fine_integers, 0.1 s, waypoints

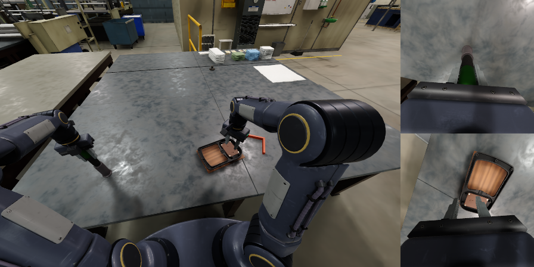R 441 -230 175, 0 0 -100, 77 64 1, 40. L 478 438 163, 1 0 -100, 24 -97 1, 30. Base. Head -9 46. Camera 52 -12 685, 68 -11 -72, -16 -99 0
44104,-23016,17458,13329,28425,75,4008,47802,43766,16278,31121,3871,124,3000,0,0,0,-1585,8027

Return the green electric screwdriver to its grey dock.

44113,-23032,17455,13419,28367,177,4008,47609,43753,16279,31185,3887,-159,5600,5,72,0,-1495,8027
